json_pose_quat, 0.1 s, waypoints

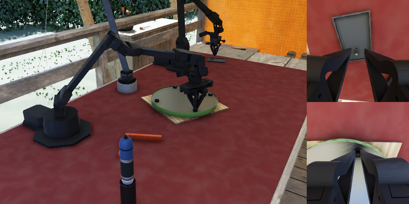R 419 -73 50, 0 -1 -100, -36 -93 0, 8. L 174 708 50, 0 0 -100, 14 -99 0, 26. Camera 879 -1085 589, -50 75 -43, 83 55 0
{"right": {"position": [0.419, -0.073, 0.050], "rotation": [0.002, 0.983, -0.184, 0.002], "gripper": 0.008}, "left": {"position": [0.174, 0.708, 0.050], "rotation": [0.002, 0.998, 0.070, 0.001], "gripper": 0.026}}

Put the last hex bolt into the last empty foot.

{"right": {"position": [0.419, -0.074, 0.050], "rotation": [0.000, 0.983, -0.182, 0.001], "gripper": 0.003}, "left": {"position": [0.172, 0.709, 0.039]}}
